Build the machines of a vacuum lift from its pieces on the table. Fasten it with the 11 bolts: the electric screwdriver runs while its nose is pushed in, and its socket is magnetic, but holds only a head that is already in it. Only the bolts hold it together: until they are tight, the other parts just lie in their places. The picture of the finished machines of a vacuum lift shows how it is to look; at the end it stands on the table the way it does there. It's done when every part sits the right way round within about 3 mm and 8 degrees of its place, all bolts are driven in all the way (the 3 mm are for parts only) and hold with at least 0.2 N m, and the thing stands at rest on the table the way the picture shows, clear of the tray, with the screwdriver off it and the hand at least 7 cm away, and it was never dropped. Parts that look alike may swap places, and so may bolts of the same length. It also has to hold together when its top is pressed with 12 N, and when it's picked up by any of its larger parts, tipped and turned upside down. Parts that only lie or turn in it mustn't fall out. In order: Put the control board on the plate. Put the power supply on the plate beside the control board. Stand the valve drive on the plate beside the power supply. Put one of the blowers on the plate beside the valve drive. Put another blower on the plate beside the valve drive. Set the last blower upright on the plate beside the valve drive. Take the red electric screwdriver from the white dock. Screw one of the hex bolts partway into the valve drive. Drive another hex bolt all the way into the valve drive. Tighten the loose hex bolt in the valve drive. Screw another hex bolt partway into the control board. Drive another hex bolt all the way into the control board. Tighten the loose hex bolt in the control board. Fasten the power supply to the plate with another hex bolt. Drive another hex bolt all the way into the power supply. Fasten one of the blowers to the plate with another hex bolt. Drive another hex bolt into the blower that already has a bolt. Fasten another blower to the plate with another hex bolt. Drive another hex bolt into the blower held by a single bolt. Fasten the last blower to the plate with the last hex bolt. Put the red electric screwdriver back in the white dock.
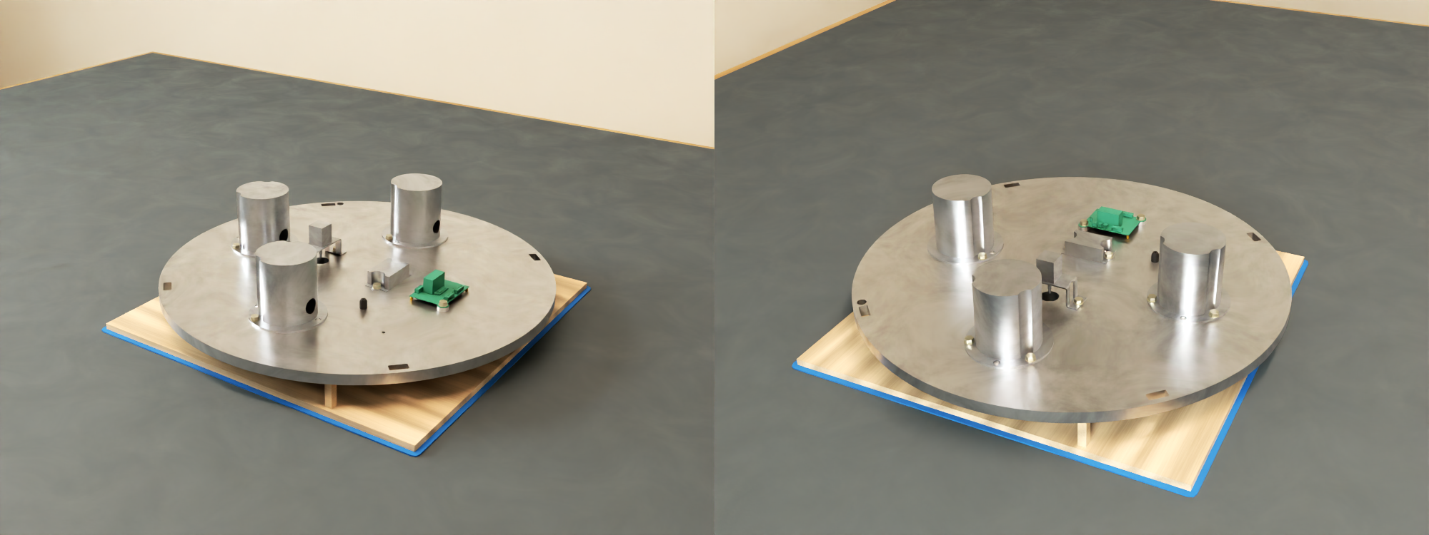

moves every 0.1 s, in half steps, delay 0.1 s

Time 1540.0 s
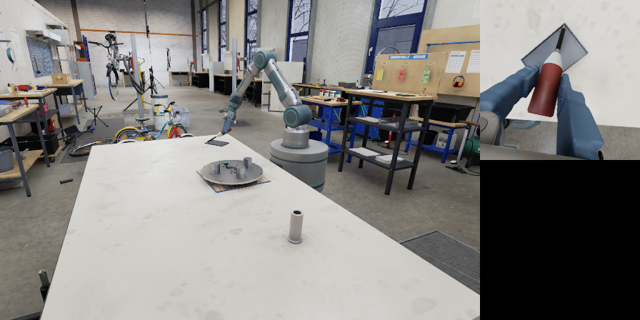C519 R475612727467591475488522597037e543488690

R498498498
R502498498
R502500498
hold
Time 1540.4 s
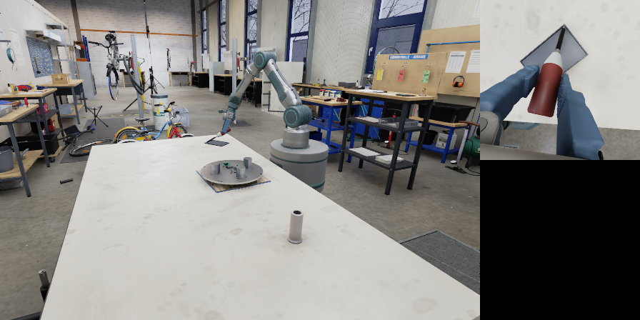C519 R475613727467591475488522597037e542489690

R500496498
R500494498
hold
R502492498
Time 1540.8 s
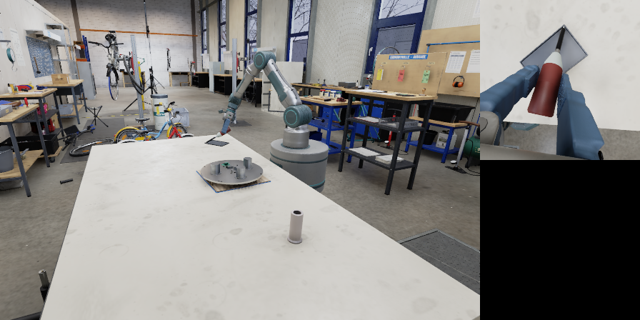C519 R474613726467591475488522597037e542489691

R504490498
R512488498
R518484501
R524482505
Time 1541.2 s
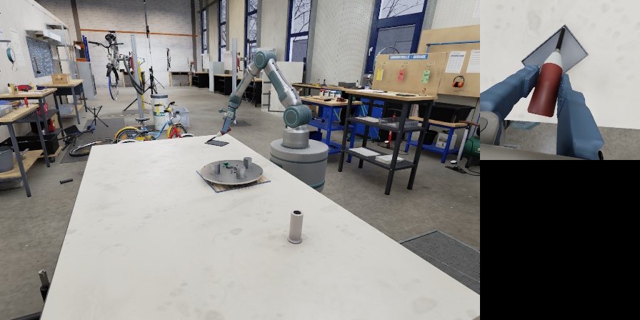C519 R475612726467591475488522597037e542488690

R526482507
R520488505
hold
hold
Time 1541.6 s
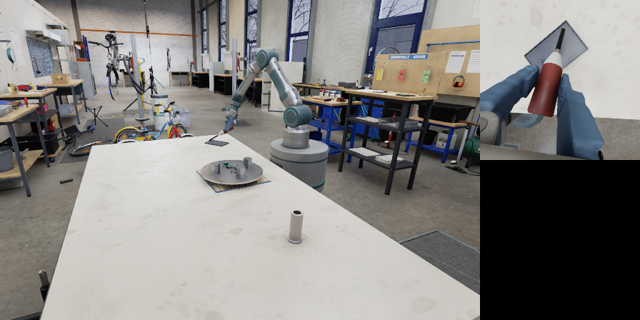C519 R479610727467591475488522597037e545486690

hold
R502494500
hold
hold
hold
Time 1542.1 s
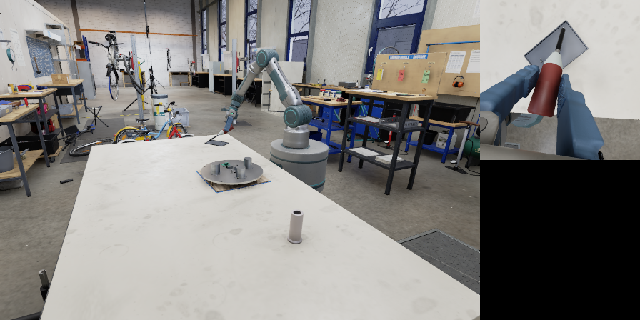C519 R479610728467591475488522597037e545486690

hold
hold
hold
hold
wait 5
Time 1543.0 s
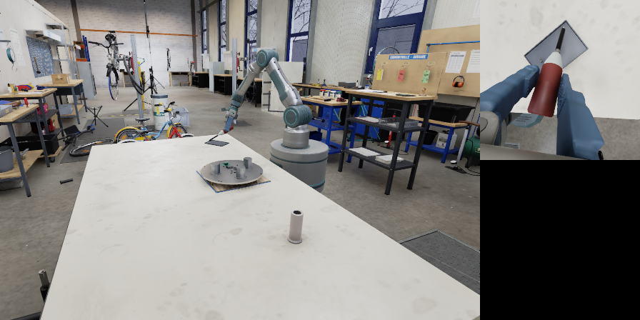C519 R479610728467591475488522597037e545486690

hold
hold
hold
hold
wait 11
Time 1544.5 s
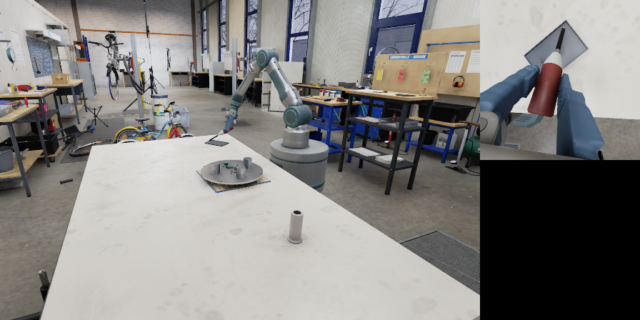C519 R479610728467591475488522597037e545486690

R506492488502496500500
R511490474506490500500
R521480451512480501500
R528472428518470499500
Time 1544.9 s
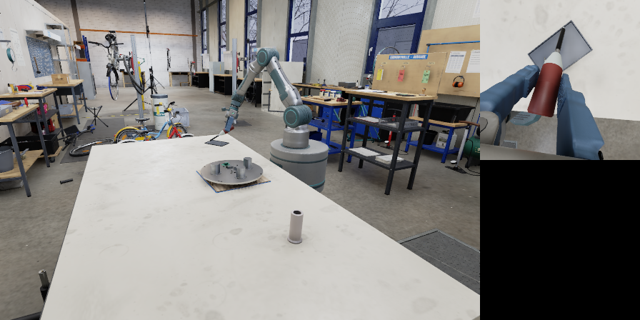C519 R480609724468592476483519597037e546485688

R530468411522464499500
R530468406523462497500
R530470404522460496500
R529472402522460498500
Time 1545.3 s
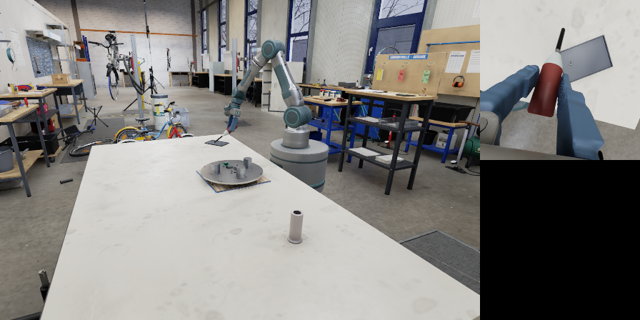C519 R486603705475596485458503591037e552475672

R529474400521462498500
R528472402523462498500
R527472406521460498500
R528470407521460500500
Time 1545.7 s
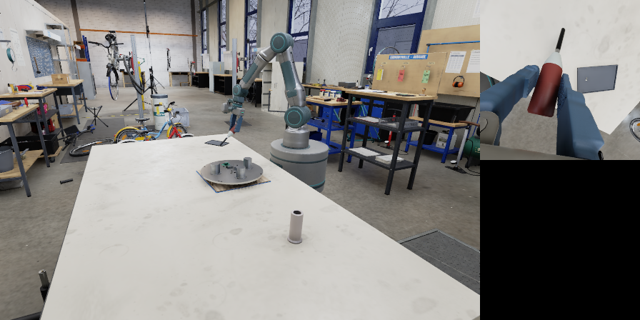C519 R492598684479598497433488574037e561468655

R530470407521462499500
R530472405522462498500
R528472409522462497500
R528470411522462498500
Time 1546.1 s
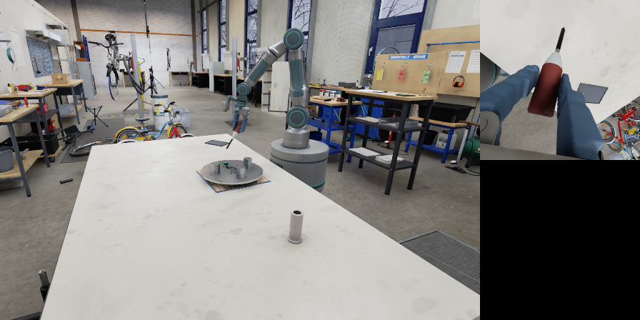C519 R498592662480597510413478544037e578463641

R528468409521462498500
R528468408521460498500
R525470407522460497500
R523472407522462496500
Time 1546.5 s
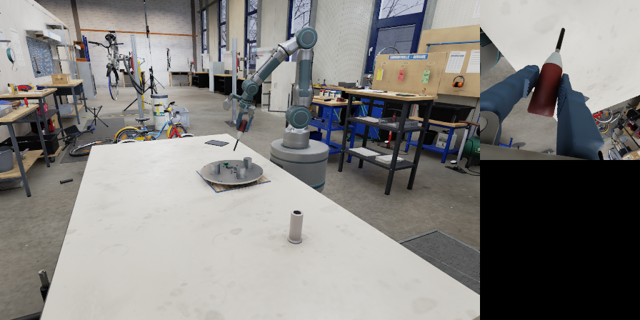C519 R503585642476595521405473513037e590463640

R524472406522462496500
R522468405520462498500
R520468405522462497500
R521468407522462497500
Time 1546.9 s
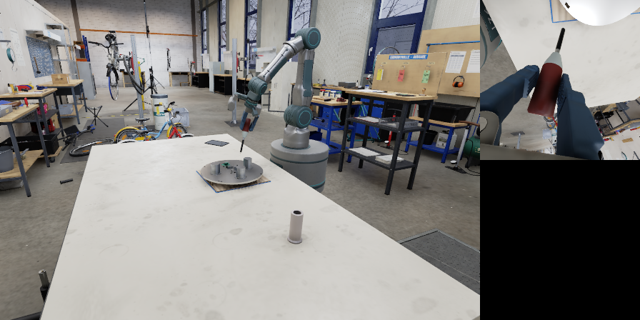C519 R507580624470591529405474485037e592463642

R522472406523462496500
R524472405523462496500
R523472405524460496500
R524470409523462495500
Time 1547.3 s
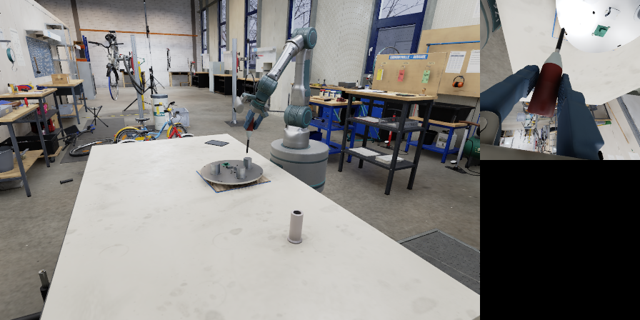C519 R512574604462585536413481454037e587463640

R526468409523462497500
R528468406523462497500
R525480410522464496500
R517498423519470495500
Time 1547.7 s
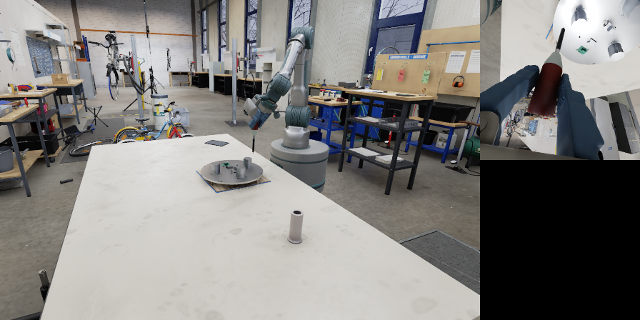C519 R518568581452579538433494426037e582464628

R506526452513480499500
R496552483
R493558501
R493548501
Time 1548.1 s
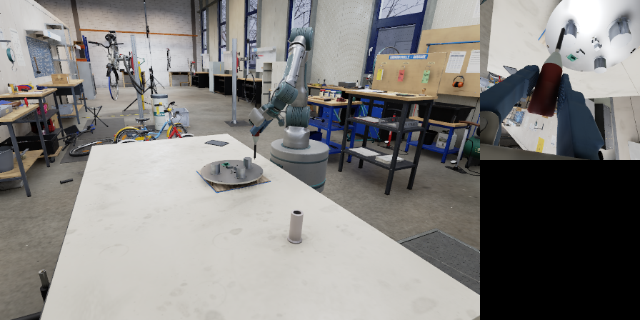C519 R518576574449577538439499420037e579465619

R497526500
R500508500
R502498503
hold
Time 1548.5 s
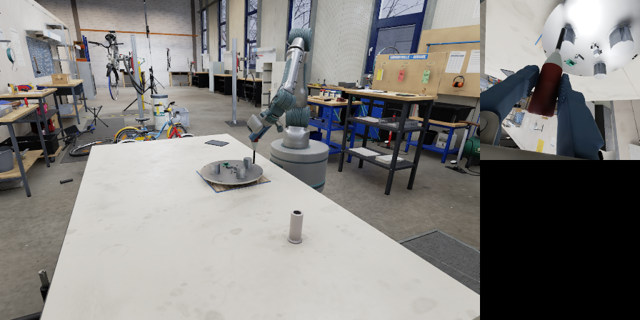C519 R517582574449577538439499421037e576467614

hold
R501496502502500499500
hold
hold
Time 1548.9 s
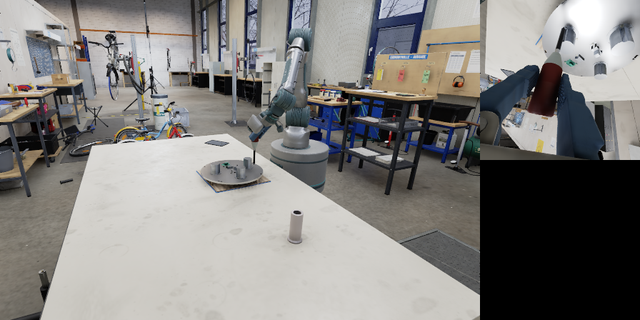C519 R518582574449577538439500421037e576467614

hold
hold
hold
hold
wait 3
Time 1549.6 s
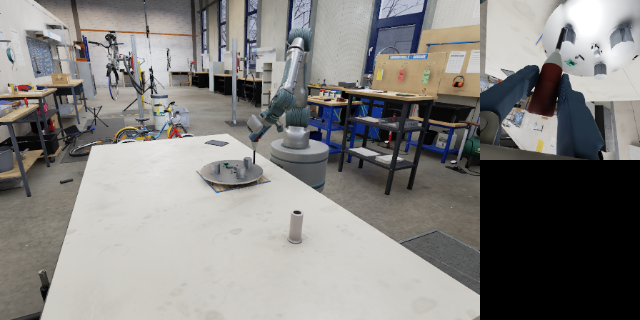C519 R518582574449577538439500421037e576467614

hold
hold
hold
hold
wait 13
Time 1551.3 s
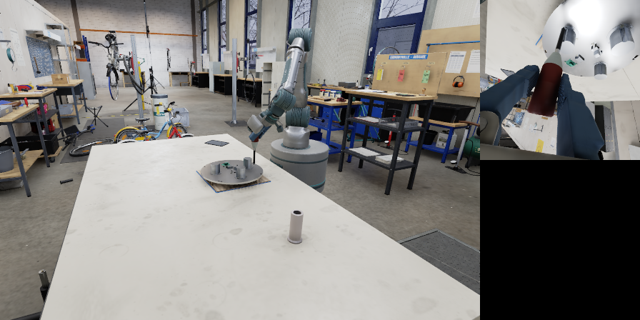C519 R518582574449577538439500421037e576467614

hold
hold
hold
hold
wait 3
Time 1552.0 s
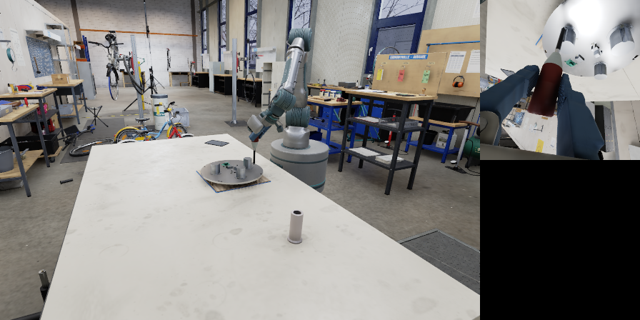C519 R518582574449577538439500421037e576467614

hold
hold
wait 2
R500500503
R497504502
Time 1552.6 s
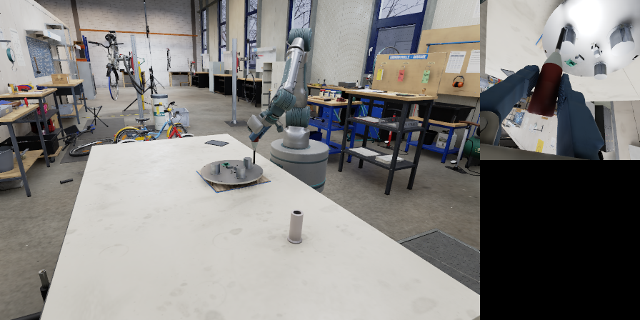C519 R518582574449577538439500421037e576467614

R494508502
R494508502
R496506501
R500502500
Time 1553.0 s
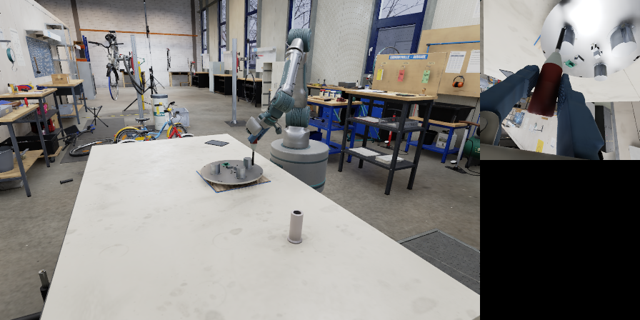C519 R516584574449577538439500421037e575467612

hold
R504498502
hold
hold
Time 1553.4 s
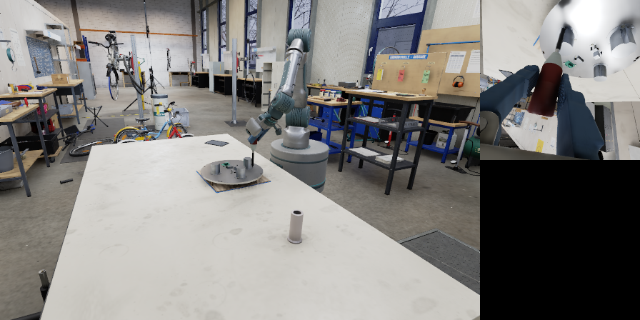C519 R516585574449577538439499421037e575468611

hold
hold
hold
hold
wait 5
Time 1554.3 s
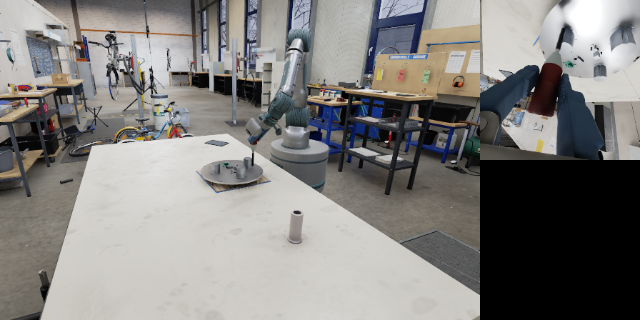C519 R516585574449577538439499421037e575468611

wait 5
R501498502
R501500502
R501500502
R501500502
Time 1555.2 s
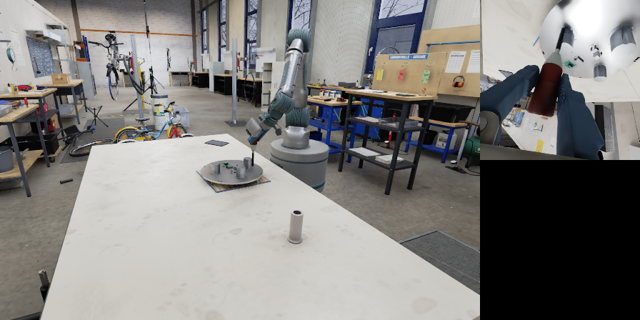C519 R516585574449577538439500421037e575468611

R501502502
hold
R502502503
R501504504
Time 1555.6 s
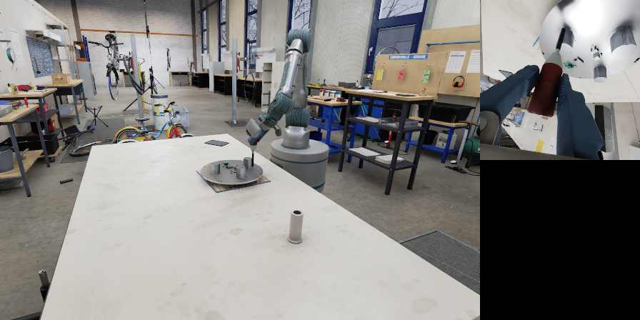C519 R516586574449577539439500421037e574468610

R501506504
R501506502
hold
R502504503
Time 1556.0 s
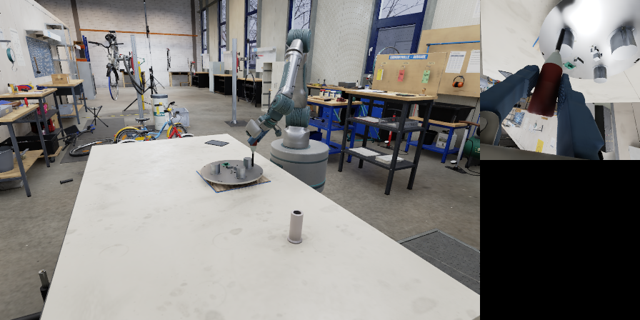C519 R516586574449577539439500421037e574468610

hold
hold
hold
hold
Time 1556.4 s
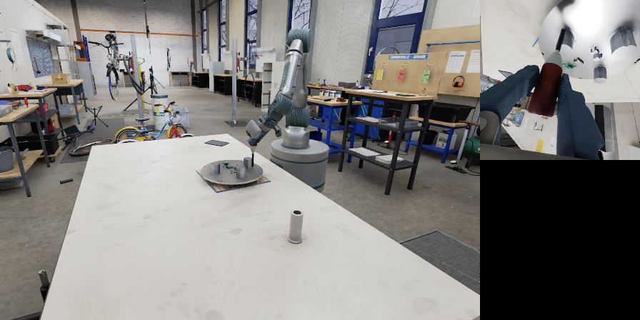C519 R516587574449577539439500421037e574468609

hold
hold
hold
hold
